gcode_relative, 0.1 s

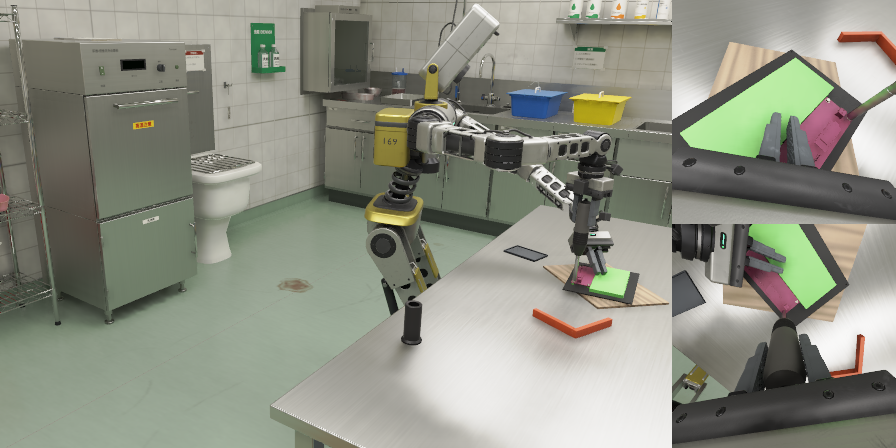R 499 -242 963, 1 0 -100, 75 -67 0, 37. L 574 -174 796, 27 -75 -60, -94 -34 0, 9. Base. Camera 254 -1911 1443, -25 92 -31, 96 27 2

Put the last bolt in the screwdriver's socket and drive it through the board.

T1 G91 G1 X-0.6 Y-0.5 Z-1.0 A0.0 B0.0 C0.0 S27.6
T2 G91 G1 X0.0 Y0.0 Z0.0 A0.0 B0.0 C0.0 S9.6
